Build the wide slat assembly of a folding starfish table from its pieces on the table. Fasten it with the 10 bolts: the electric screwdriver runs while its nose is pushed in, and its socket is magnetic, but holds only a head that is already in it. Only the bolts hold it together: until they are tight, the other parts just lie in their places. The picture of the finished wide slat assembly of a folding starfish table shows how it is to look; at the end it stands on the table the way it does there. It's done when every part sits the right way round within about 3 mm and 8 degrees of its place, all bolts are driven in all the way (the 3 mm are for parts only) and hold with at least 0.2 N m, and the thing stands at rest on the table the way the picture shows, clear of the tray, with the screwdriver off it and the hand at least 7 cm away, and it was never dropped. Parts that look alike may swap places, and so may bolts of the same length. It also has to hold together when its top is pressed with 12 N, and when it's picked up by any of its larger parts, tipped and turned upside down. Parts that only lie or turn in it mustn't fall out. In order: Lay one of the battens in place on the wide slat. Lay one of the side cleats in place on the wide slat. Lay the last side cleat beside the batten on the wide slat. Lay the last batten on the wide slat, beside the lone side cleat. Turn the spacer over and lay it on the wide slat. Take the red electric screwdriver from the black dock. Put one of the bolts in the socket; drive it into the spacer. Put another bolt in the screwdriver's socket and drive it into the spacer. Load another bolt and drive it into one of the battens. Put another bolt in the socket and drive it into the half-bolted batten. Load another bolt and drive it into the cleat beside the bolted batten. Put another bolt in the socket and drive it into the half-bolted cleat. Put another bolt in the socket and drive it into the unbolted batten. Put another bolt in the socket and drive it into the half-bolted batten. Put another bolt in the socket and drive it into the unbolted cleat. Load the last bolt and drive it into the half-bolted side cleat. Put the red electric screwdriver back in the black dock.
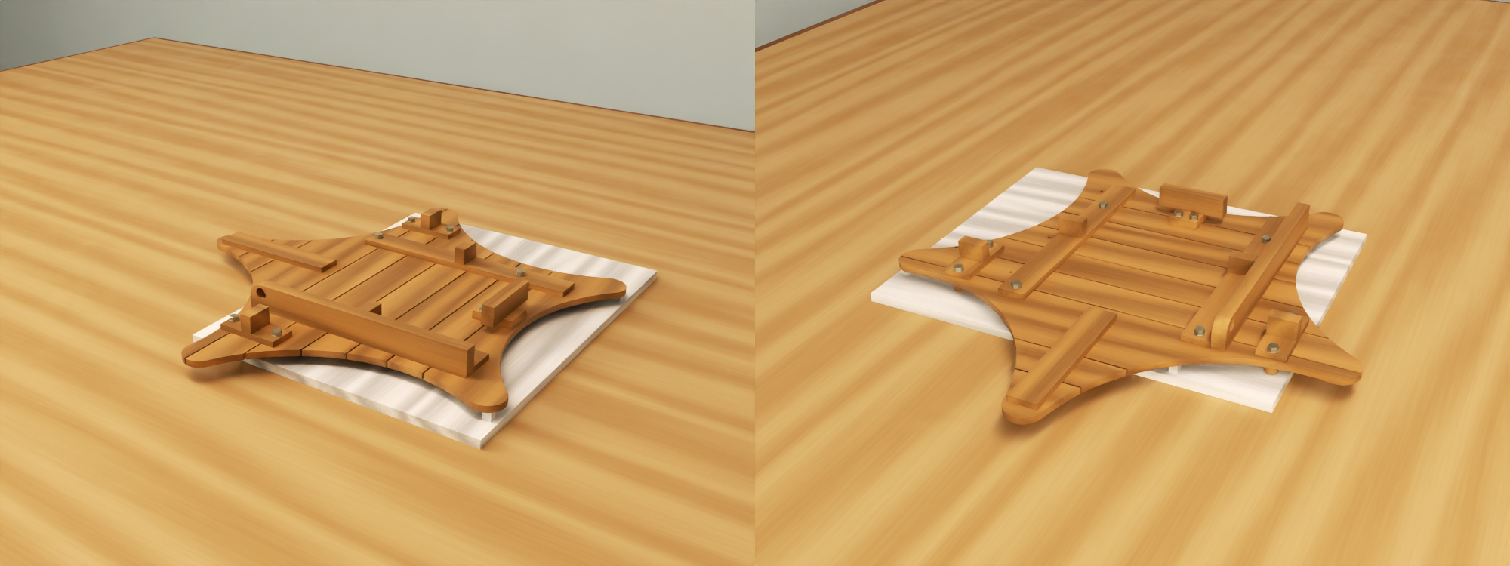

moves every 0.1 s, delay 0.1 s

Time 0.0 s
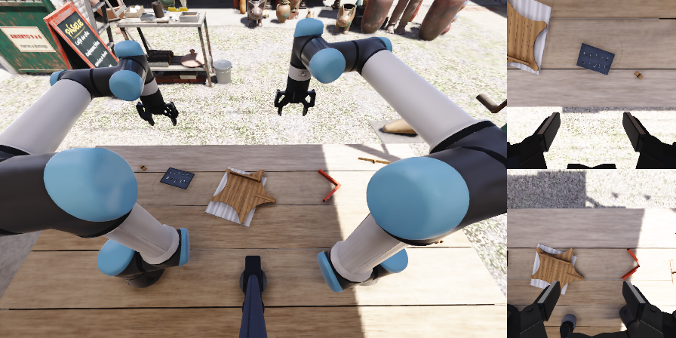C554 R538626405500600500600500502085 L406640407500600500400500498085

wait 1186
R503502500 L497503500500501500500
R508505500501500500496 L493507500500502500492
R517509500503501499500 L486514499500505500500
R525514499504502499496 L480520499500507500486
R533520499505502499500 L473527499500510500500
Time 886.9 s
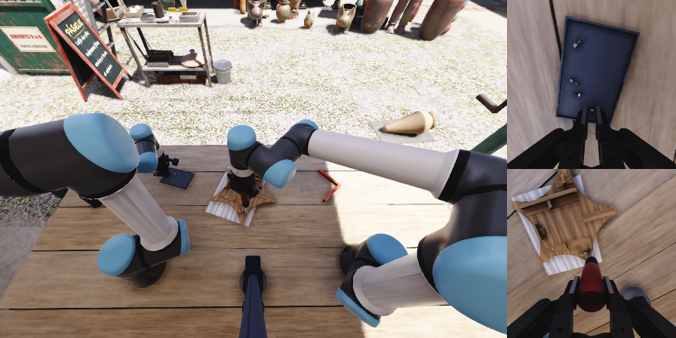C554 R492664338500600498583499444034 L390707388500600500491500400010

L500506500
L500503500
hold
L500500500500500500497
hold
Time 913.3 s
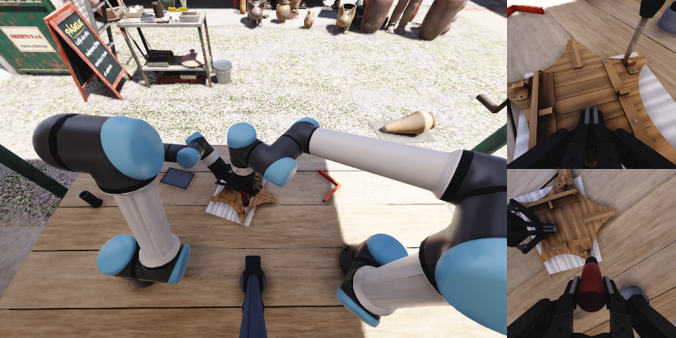C554 R493661338500600498583499444034 L477705371558571460444500417002

R497459507 L500494500499500499500
R496454509 L500490500498500496500
R493455515 L499488501495500493500
R490463523 L499488501493500490500
R485474533 L499489501491500487500
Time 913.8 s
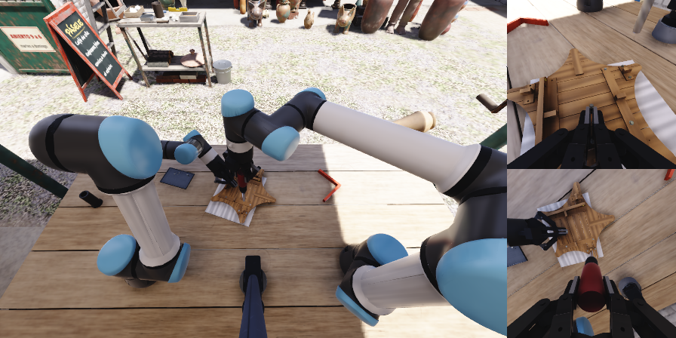C554 R490639344499600499583500444034 L477701371563564457444500417002

R482486541 L498489501490500486500
R480493545 L498490501489500485500
R481495544 L499490502489501485500
R484496537 L498491502489501485500
R489497526 L498490501489500485500
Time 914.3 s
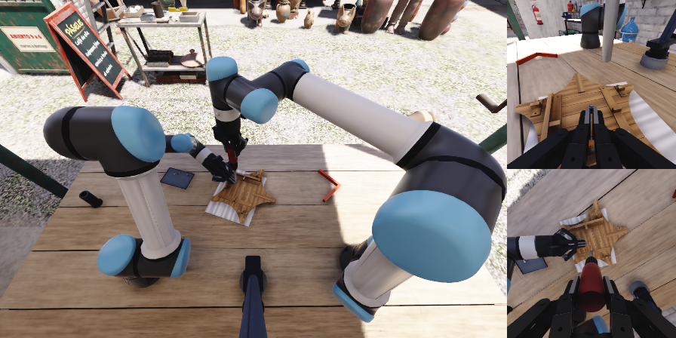C554 R479632368500600498583499444034 L476694371578534447444500417002

R494498514 L498490501490500486500
L498491501491500486500
R499499501 L498493501492501489500
L499496501494501492500
L500498501
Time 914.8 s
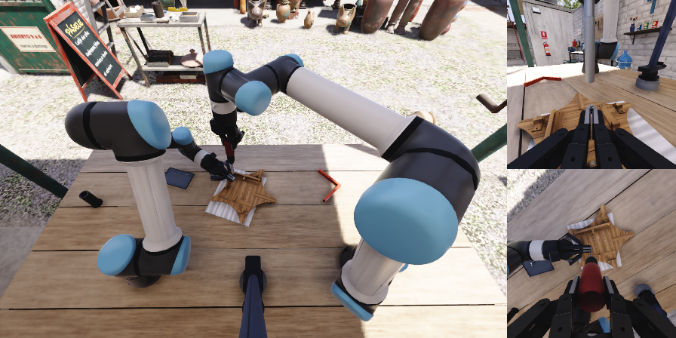C554 R478632372500600498583499444034 L476690372582509444444500417002

L500499500498500498500
hold
hold
hold
hold
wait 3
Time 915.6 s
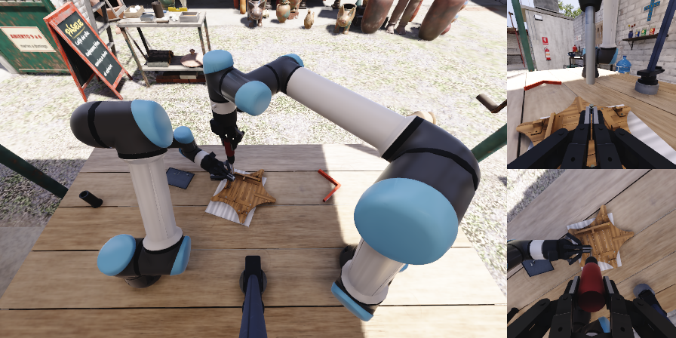C554 R478632371500600498583499444034 L476689372583507444444499417002

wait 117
R500502500
R500507499
R500511499
R499512499
R500511500
R500509500
